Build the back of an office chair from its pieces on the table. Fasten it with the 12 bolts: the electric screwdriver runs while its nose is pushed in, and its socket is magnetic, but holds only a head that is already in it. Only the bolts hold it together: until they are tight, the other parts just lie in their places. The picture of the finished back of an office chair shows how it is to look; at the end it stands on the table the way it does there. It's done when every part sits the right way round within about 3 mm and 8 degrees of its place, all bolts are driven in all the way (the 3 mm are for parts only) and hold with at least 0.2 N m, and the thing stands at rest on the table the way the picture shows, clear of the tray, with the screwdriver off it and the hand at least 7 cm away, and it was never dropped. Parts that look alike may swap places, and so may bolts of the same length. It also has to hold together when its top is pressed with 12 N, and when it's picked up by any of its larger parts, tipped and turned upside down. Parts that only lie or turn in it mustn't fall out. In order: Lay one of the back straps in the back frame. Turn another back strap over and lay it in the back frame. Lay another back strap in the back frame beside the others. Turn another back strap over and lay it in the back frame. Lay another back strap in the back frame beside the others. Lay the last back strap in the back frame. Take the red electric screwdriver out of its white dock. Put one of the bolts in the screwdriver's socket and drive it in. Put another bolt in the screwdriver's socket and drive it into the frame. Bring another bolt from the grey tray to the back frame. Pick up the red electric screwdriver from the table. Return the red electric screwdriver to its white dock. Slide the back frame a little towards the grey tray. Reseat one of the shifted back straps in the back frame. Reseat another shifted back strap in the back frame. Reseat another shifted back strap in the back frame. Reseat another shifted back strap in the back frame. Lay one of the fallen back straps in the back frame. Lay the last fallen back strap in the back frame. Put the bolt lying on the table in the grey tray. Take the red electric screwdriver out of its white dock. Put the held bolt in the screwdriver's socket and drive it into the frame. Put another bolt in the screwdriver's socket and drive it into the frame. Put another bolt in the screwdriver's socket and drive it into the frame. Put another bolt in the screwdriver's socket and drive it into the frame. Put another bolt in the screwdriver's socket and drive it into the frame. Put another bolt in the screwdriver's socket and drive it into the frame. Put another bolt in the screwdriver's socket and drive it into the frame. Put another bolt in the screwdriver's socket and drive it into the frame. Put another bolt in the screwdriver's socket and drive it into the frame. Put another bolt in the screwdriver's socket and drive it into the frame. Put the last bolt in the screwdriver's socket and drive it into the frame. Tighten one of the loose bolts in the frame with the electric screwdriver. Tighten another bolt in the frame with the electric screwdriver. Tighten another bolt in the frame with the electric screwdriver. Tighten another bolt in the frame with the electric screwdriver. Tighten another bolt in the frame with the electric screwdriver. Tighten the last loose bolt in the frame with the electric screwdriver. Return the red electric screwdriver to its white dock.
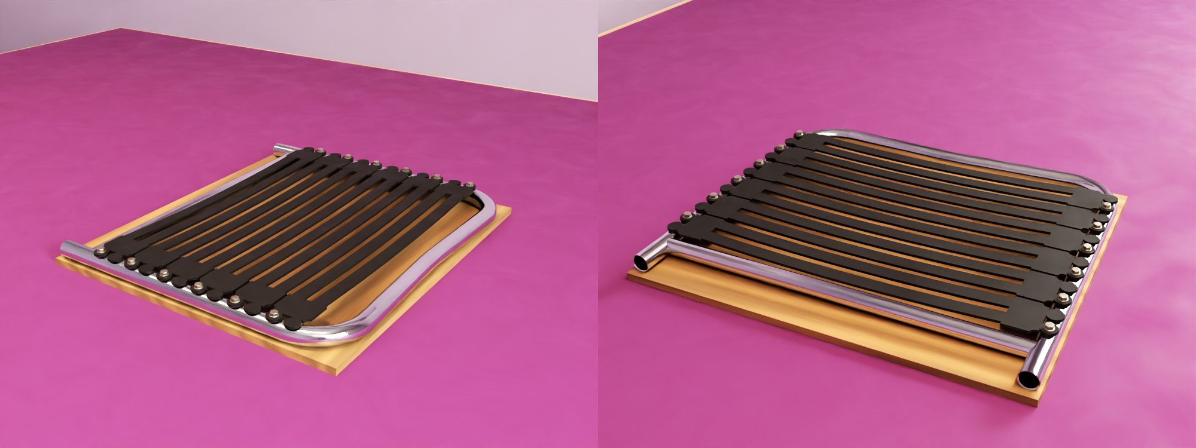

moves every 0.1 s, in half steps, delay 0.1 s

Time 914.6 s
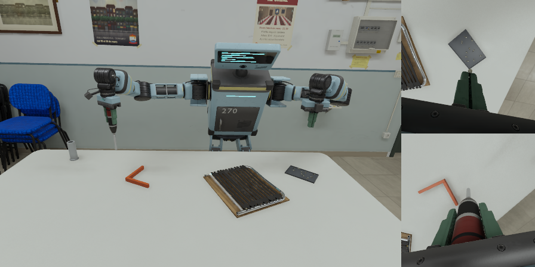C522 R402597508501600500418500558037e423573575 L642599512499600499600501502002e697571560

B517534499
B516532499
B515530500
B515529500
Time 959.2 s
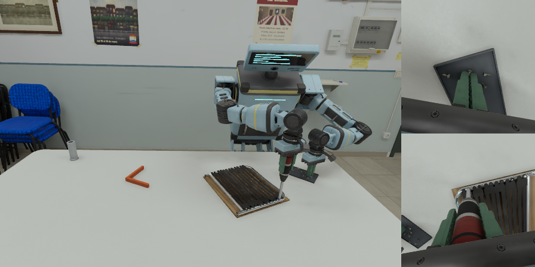C522 R592624451500600501409500459037e537578503 L649664505500600501407501462002e719615537

R500506500
hold
hold
hold
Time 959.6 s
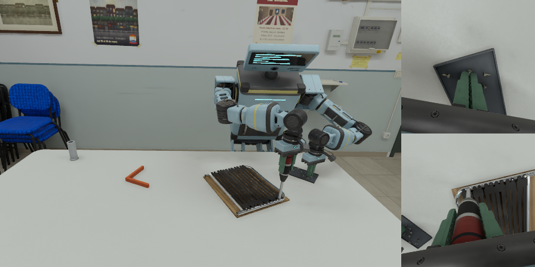C522 R592624451500600501409500459037e536578503 L649664505500600501407501462002e719615537

hold
hold
R500502500
R500498500
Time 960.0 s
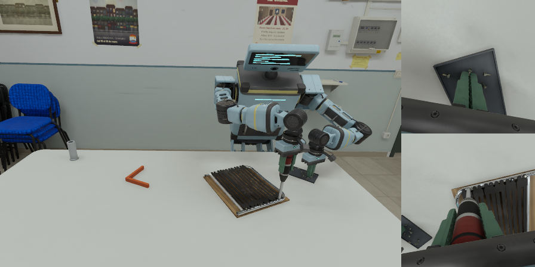C522 R592624451500600501409500459037e536578503 L649664505500600501407501462002e718615537

hold
hold
hold
hold
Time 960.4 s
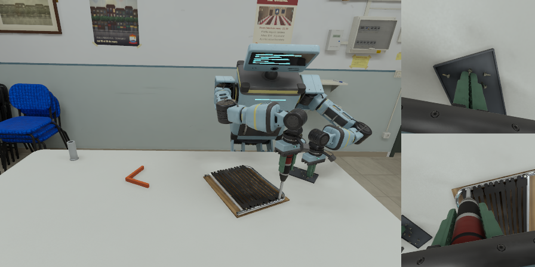C522 R592623451500600501409500459037e536578503 L649664505500600501407501462002e718615537

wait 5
R500500500
hold
R500498500500496500500
R500498500500494500500
R500496500500494500500
